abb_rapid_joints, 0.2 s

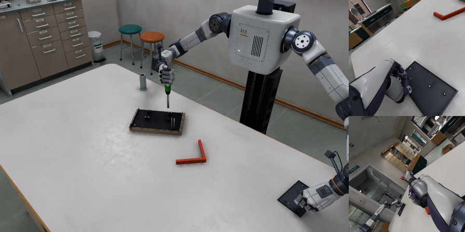R joints 3 53 -10 113 138 -38 10, 466 -167 281, -17 98 5, 99 17 4, 0, tips 54 100 78, 23 34 62, 5 29 64, -11 31 70, -28 42 75. L joints 29 57 -23 56 99 -68 -53, 534 511 19, -12 -21 -97, -87 49 0, 0, tips 18 -40 105, 19 -52 107, 7 -45 63, -10 -43 56, -22 -42 51. Torso joints 680. Base. Camera 1298 573 856, -59 -55 -59, -68 74 0
T_ROB_R: MoveAbsJ [3.2,52.9,-10.4,113.3,137.6,-37.9,9.8], vmax, fine, tool0;
T_ROB_R: g_MoveTo 0.0;
T_ROB_R: Set_thumb [54.1,100.4,77.8];
T_ROB_R: Set_index [23.0,34.0,61.6];
T_ROB_R: Set_middle [5.4,28.9,64.0];
T_ROB_R: Set_ring [-10.9,31.5,69.6];
T_ROB_R: Set_little [-28.1,41.6,74.7];
T_ROB_L: MoveAbsJ [28.6,56.9,-23.2,55.6,99.1,-67.7,-52.8], vmax, fine, tool0;
T_ROB_L: g_MoveTo 0.0;
T_ROB_L: Set_thumb [17.6,-39.6,105.4];
T_ROB_L: Set_index [19.1,-52.4,107.3];
T_ROB_L: Set_middle [6.6,-45.1,62.6];
T_ROB_L: Set_ring [-10.0,-43.1,55.8];
T_ROB_L: Set_little [-21.7,-41.9,50.9];
Set_torso [680.4];
Set_base [0.0,0.0,0.0];

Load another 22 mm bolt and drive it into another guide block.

T_ROB_R: MoveAbsJ [5.1,56.5,-13.0,114.4,140.9,-35.3,8.7], vmax, fine, tool0;
T_ROB_R: Set_index [22.4,35.1,61.2];
T_ROB_R: Set_middle [5.2,32.3,59.1];
T_ROB_R: Set_ring [-10.8,33.1,66.4];
T_ROB_R: Set_little [-28.3,42.5,74.2];
T_ROB_L: MoveAbsJ [27.6,57.9,-22.8,58.5,99.3,-66.9,-49.5], vmax, fine, tool0;
T_ROB_L: Set_thumb [17.8,-43.9,103.3];
T_ROB_L: Set_index [20.0,-49.2,105.7];
T_ROB_L: Set_middle [6.6,-44.4,62.7];
T_ROB_L: Set_ring [-10.1,-43.4,55.6];
T_ROB_L: Set_little [-21.1,-41.0,51.6];
Set_torso [681.5];
